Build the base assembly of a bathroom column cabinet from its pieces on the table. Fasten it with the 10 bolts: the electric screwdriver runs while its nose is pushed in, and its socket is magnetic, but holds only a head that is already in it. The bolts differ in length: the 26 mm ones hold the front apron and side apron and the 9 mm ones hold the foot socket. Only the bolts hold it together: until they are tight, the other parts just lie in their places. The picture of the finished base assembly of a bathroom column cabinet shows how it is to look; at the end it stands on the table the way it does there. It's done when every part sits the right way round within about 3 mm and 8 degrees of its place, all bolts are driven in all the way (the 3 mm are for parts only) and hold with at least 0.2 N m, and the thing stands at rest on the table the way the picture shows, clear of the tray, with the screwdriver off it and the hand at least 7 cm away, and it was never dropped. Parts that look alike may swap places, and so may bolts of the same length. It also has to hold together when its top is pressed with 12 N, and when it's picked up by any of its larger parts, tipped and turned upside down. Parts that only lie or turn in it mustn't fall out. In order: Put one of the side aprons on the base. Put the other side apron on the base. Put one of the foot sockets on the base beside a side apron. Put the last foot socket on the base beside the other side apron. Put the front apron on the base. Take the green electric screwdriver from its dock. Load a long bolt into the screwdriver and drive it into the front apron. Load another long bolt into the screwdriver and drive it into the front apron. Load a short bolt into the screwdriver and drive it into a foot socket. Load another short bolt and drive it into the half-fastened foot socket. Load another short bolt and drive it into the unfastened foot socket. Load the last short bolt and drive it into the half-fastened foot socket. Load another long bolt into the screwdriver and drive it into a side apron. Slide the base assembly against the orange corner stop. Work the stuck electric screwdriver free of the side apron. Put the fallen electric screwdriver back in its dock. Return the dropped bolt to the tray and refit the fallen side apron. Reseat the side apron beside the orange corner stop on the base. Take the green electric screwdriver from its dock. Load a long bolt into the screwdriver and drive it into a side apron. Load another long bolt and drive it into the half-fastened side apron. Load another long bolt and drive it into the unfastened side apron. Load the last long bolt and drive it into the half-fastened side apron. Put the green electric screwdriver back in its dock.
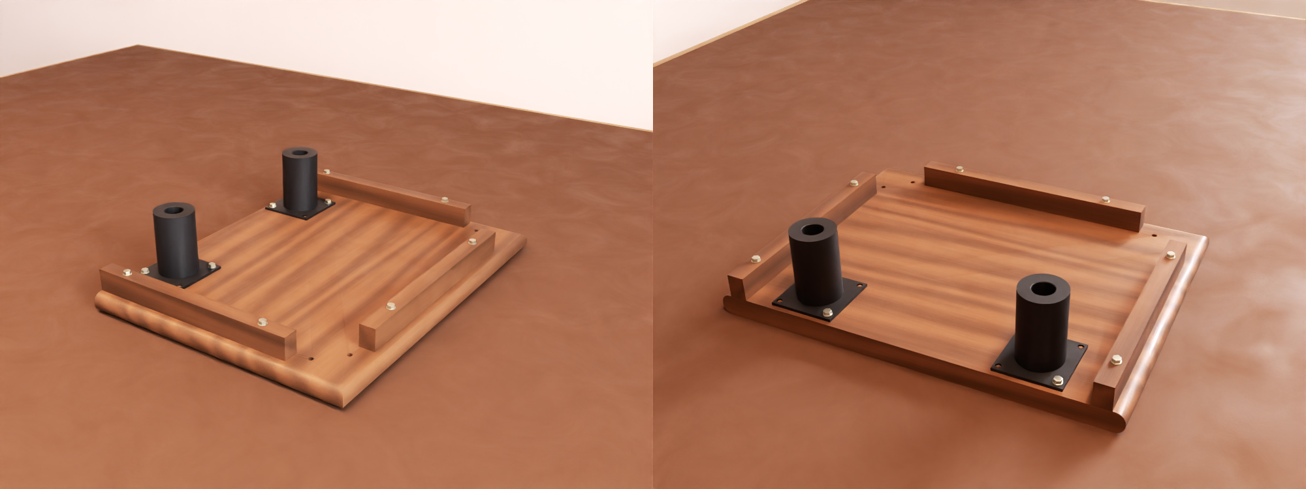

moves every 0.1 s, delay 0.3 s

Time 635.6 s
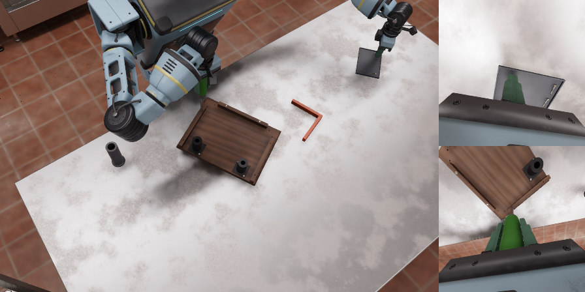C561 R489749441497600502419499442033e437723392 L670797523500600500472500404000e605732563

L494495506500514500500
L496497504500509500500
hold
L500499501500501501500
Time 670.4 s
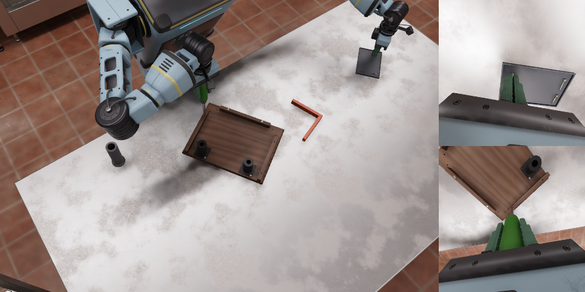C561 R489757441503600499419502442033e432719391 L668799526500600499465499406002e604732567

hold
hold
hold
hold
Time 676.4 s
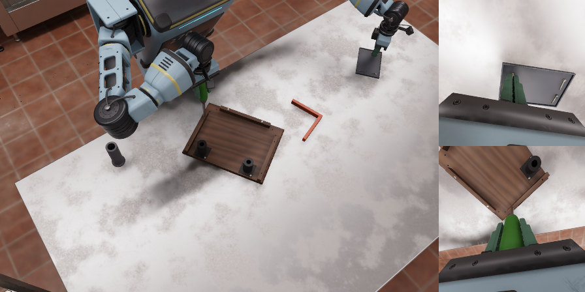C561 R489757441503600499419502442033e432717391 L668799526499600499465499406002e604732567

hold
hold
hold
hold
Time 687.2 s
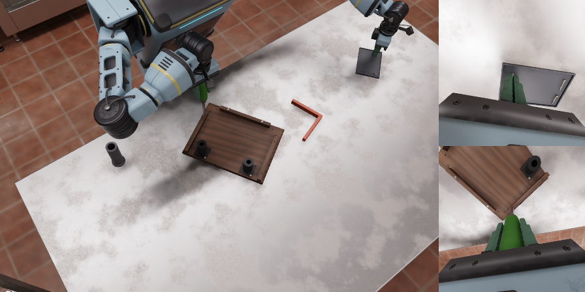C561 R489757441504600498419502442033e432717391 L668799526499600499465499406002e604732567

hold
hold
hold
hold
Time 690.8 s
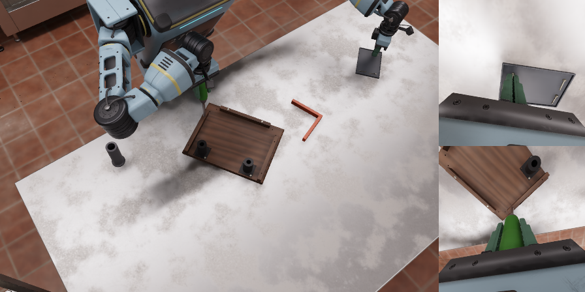C561 R489757441504600498418502442033e432717391 L668799526499600499465499406002e604732567

hold
hold
hold
hold
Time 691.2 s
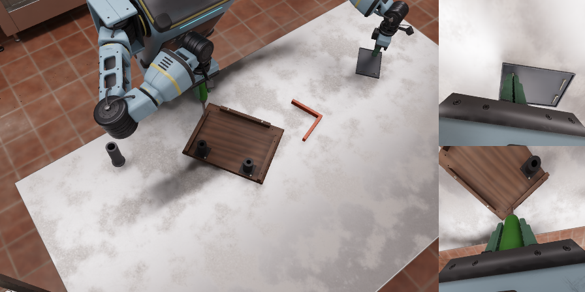C561 R489757441504600498419502442033e432717391 L668799526499600499465499406002e604732567

hold
hold
hold
hold
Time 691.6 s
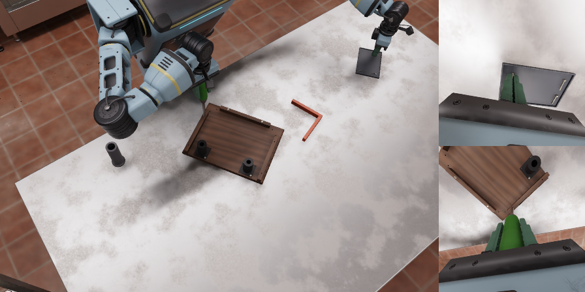C561 R489757441504600498418502442033e432717391 L668799526499600499465499406002e604732567

hold
hold
hold
hold
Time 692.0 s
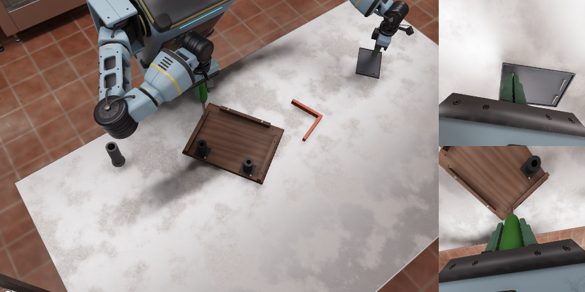C561 R489757441504600498419502442033e432717391 L668799526499600499465499406002e604732567

hold
hold
hold
hold
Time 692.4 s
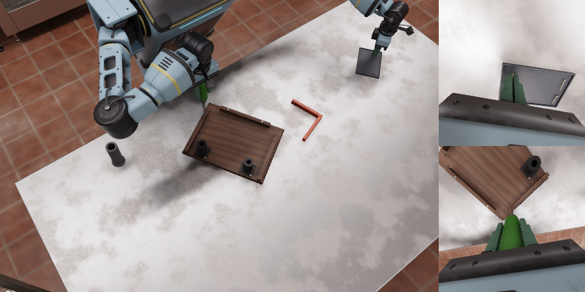C561 R489757441504600498418502442033e432717391 L668799526499600499465499406002e604732567

hold
hold
hold
hold
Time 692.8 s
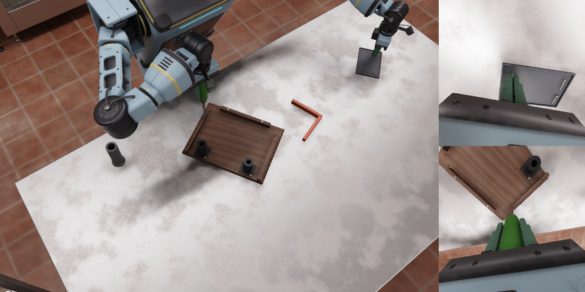C561 R489757441504600498419502442033e432717391 L668799526499600499465499406002e604732567

hold
hold
hold
hold
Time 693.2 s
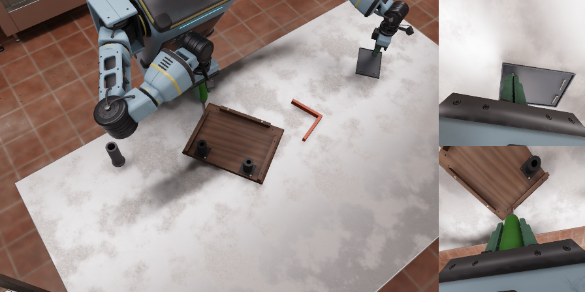C561 R489757441504600498418502442033e432717391 L668799526499600499465499406002e604732567

hold
hold
hold
hold
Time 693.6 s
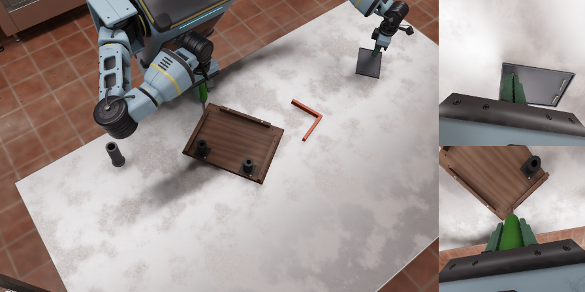C561 R489757441504600498418502442033e432717391 L668799526499600499465499406002e604732567

hold
hold
L500495500
L500489501
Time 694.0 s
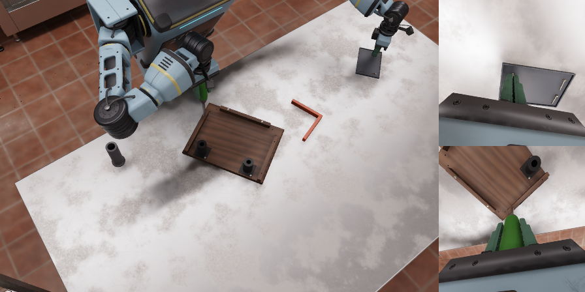C561 R489757441504600498419502442033e432717391 L668799526499600499465499406002e604732567

L496479497500501500500
L488471491499503501500
L474477483499506503500
L461489475498508504500
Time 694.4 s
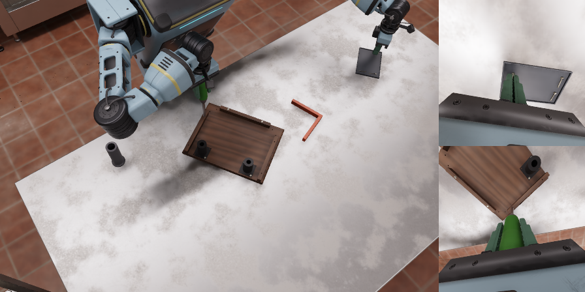C561 R489757441504600498418502442033e432717391 L667794526500600499465499406002e604730569

L454496472498510504500
L451497471497510504500
L451498471497510505500
L452499471497510505500
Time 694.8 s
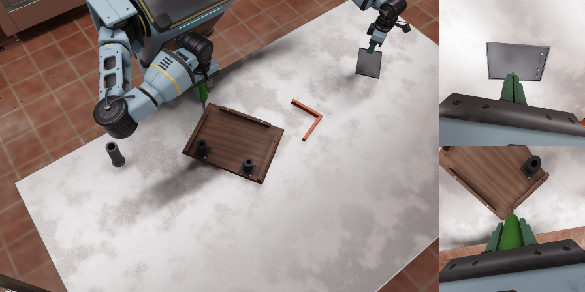C561 R489757441504600498419502442033e431717391 L652787516496600497454495411002e602727574

L453501471497510505500
L453503472497510504500
L453502472498511504500
L453499472498511504500
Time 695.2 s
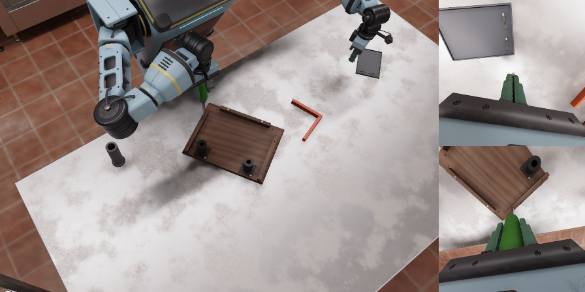C561 R489757441504600498418502442033e432717391 L631787503489599494442488420002e602727575

L452498473497510504500
L451499474497510505500e504506485
Re504500500 L451499473497510505500
L453496471497510504500
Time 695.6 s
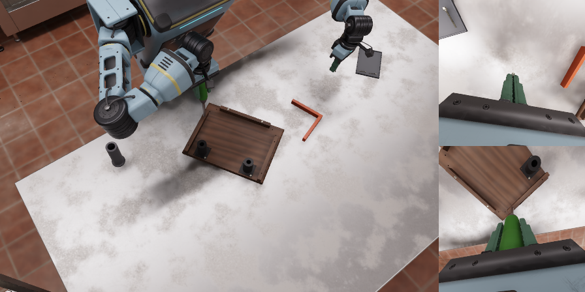C561 R489757441504600498418502442033e432717391 L610786491483598493430482431002e603731571

L454497469498510504500
L454500469498510504500
L455498471497510504500
L455496473497510504500
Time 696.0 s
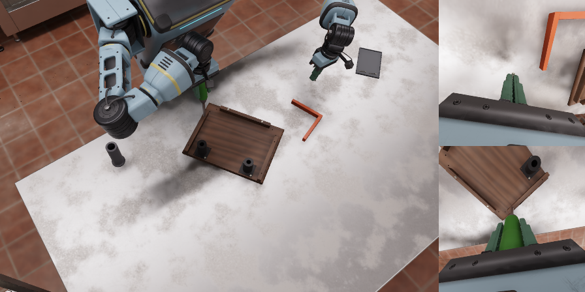C561 R489757441504600498419502442033e432717391 L589785478475596492422475443002e604735560

L454496473497510504500
L453497472497510504500
L453498472497510504500
L454499471498510504500
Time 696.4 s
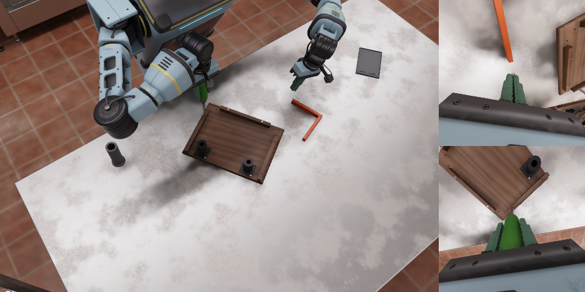C561 R489757441504600498418502442033e432717391 L568784466468595493415468457002e604741544

L455499472498510504500
L455499474497510504500
L454499475497510504500e483505462
L453498474497510503500
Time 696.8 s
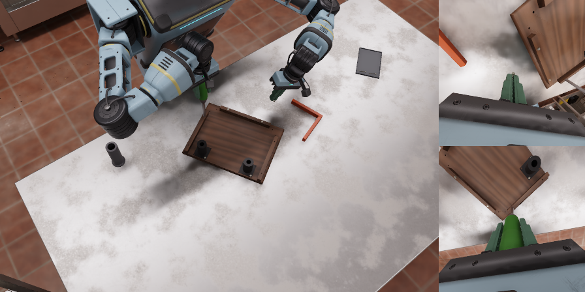C561 R489757441504600498419502442033e432717391 L548783453462592495412462472002e598746526

L455498473497510503500
L458500474497509504500
L464503479497508504500
L472508486498506502500
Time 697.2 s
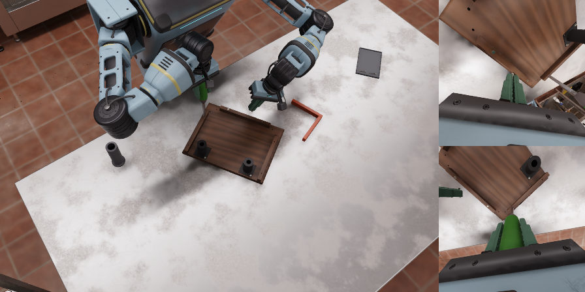C561 R489757441504600498419502442033e432717391 L527783441457590498411457488002e590748508

L481515491499504501500
L489519494499502501500
L496516496
L499511498
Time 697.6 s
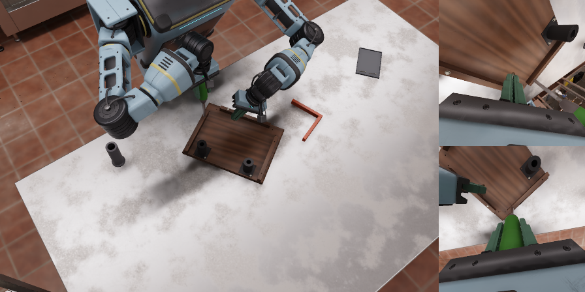C561 R489757441504600498419502442033e432717391 L514786434453588500412453498002e581751498

L500505499
hold
hold
hold
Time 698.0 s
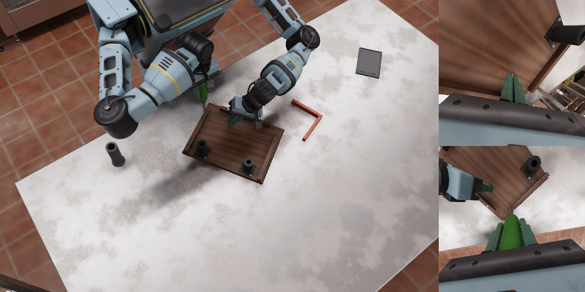C561 R489757441504600498418502442033e432717391 L513791433453588500412453499002e580754499

hold
L501501500
L500502500
L500503499
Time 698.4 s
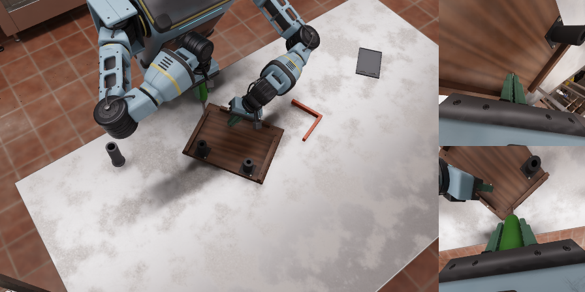C561 R489757441504600498418502442033e432717391 L513791433453588500412453499002e580754499

L500504499
L501505500
L501505500
L501504500
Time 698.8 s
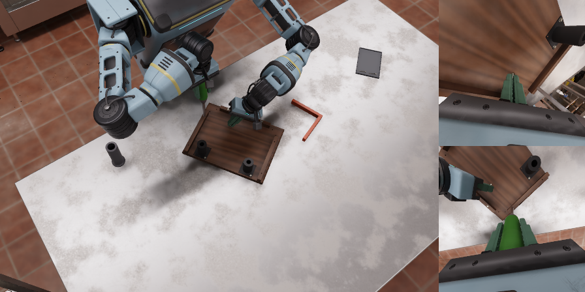C561 R489757441504600498419502442033e431717391 L513793433453588500412453499002e579754499

L500504500
L500504500
L500503499
hold
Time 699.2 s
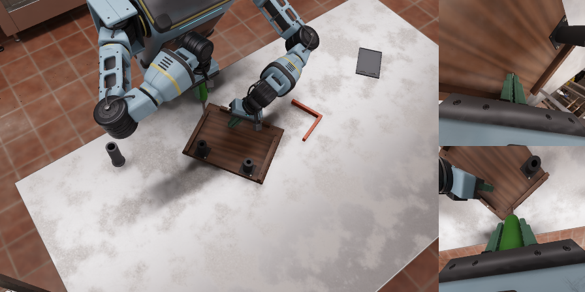C561 R489757441504600498419502442033e432717391 L513794433453588500412453499002e579755499

R500499500500500500500 L500500500
hold
hold
hold
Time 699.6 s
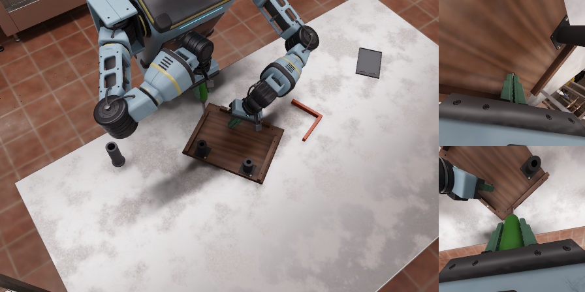C561 R489757442504600498419502442033e431717391 L513795433453588500412453498002e579755499

hold
hold
hold
L500501499
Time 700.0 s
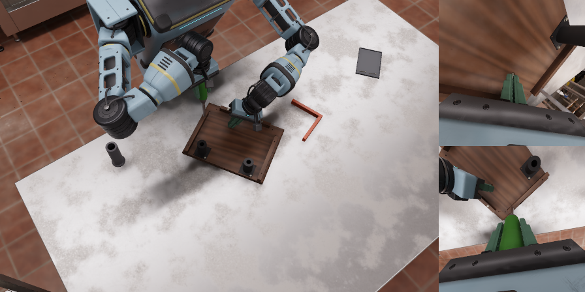C561 R489757442504600498419502442033e431717391 L513795433453588500412453499002e579755499

L500504499
L500506499
L500507499
L500507500
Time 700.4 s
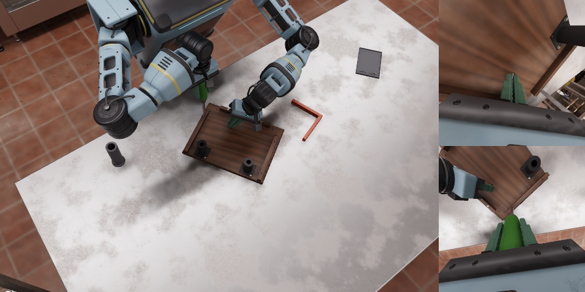C561 R489757442504600498419502442033e431717391 L513795433453588500412453498002e579755499

L500508500
hold
L500508499
R501500499
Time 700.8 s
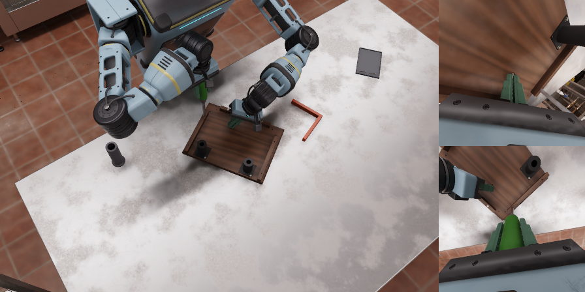C561 R489757442504600498418502442033e431717391 L513795433452588500412452499002e579755499

hold
hold
hold
hold
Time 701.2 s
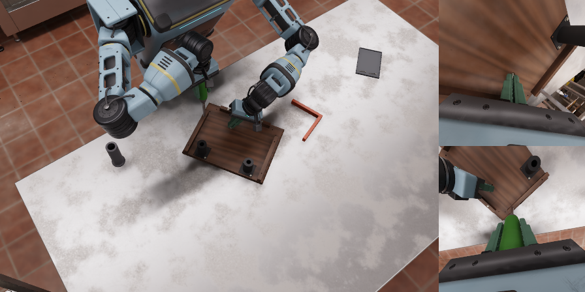C561 R489757442504600498419502442033e431717391 L513795433452588500412452499002e579755499

hold
hold
hold
hold
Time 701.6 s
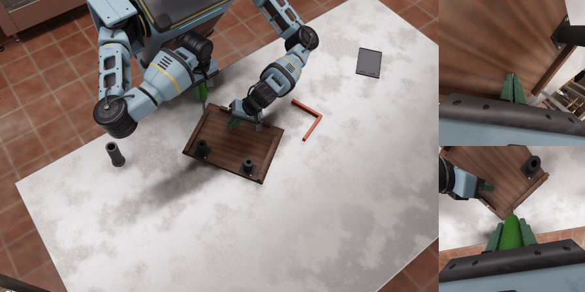C561 R489757442504600498419502442033e431717391 L513795433452588500412452499002e579755499

R501500499500500500500
R501500499500500499500
hold
hold
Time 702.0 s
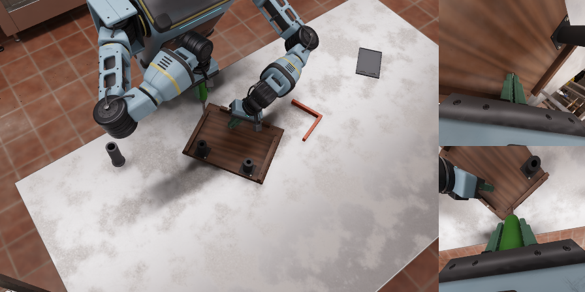C561 R489757442504600498419502442033e431717391 L513795433452588500412452499002e579755499

R501500499500500499500
hold
hold
hold
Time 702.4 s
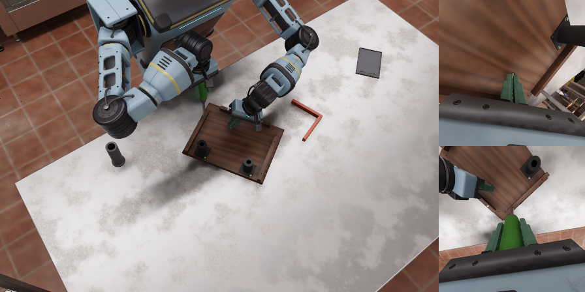C561 R489757442505600498419502442033e431717391 L513795433452588500412452499002e579755499

hold
hold
hold
hold
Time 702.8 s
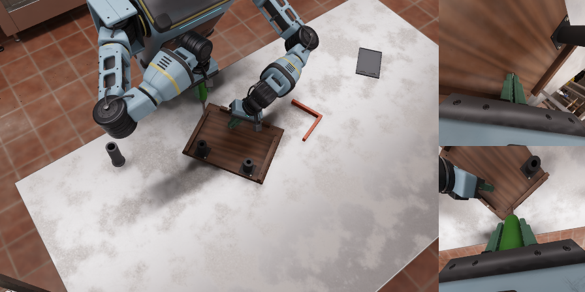C561 R489757442505600498419503442033e431717391 L513795433452588500412452499002e579755499

hold
hold
hold
hold
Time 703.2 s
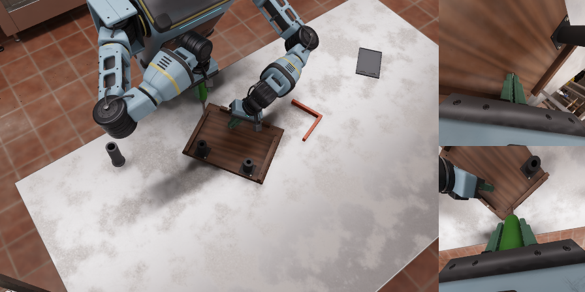C561 R489757442505600498419503442033e431717391 L513795433452588500412452499002e579755499

hold
hold
hold
hold
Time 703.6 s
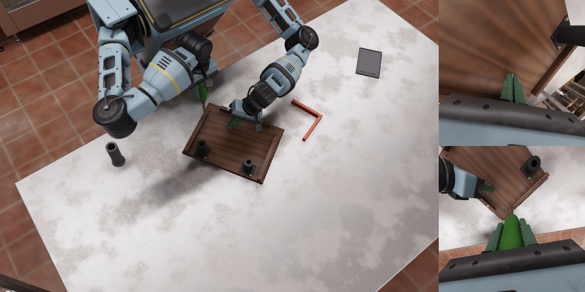C561 R489757442505600498419503442033e431717391 L513795433452588500412452499002e579755499

hold
hold
hold
hold
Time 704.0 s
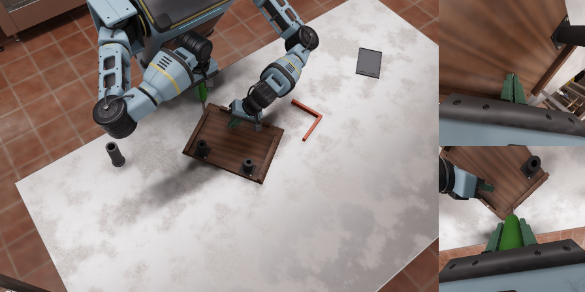C561 R489757442505600498419503442033e431717391 L513795433452588500412452499002e579755499

hold
hold
hold
hold
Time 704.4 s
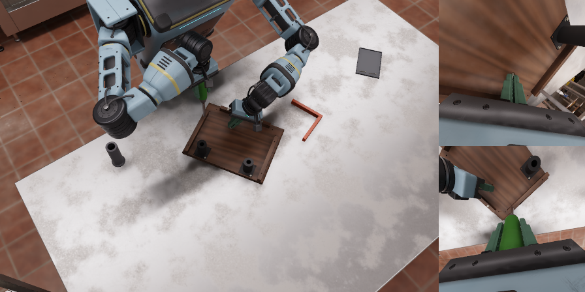C561 R489757442505600498419503442033e431717391 L513795433452588500412452499002e579755499

hold
hold
hold
hold
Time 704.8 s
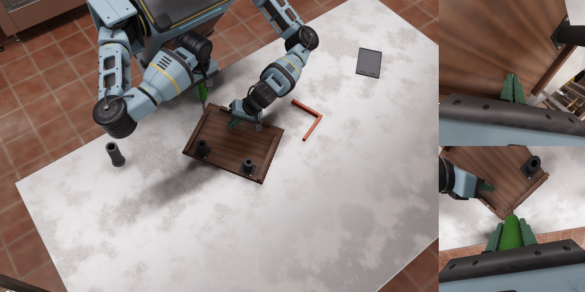C561 R489757442505600498419503442033e431717391 L513795433452588500412452499002e579755499

hold
hold
hold
hold
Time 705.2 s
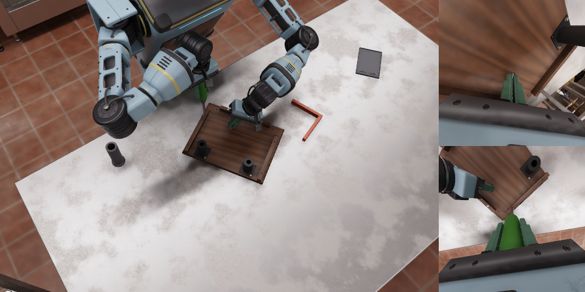C561 R489757442505600498419503442033e431717391 L513795433452588500412452499002e579755499

hold
hold
hold
hold
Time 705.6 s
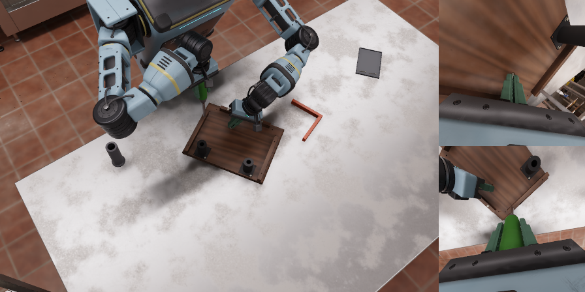C561 R489757442505600498419503442033e431717391 L513795433452588500412452499002e579755499

hold
hold
hold
hold
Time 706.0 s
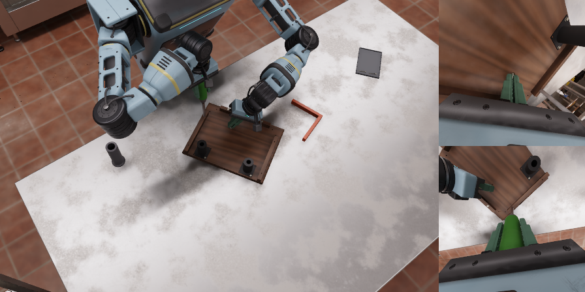C561 R489757442505600498419503442033e431717391 L513795433452588500412452499002e579755499

hold
R501499499
R500497499
R500495499
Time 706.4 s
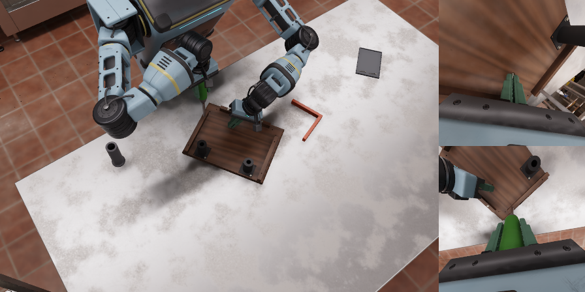C561 R489757442505600498419503442033e431717391 L513795433452588500412452499002e579755499

R501493499
R501491499 L500508500
R500499500500500500500 L500500500500500500500
R501501500
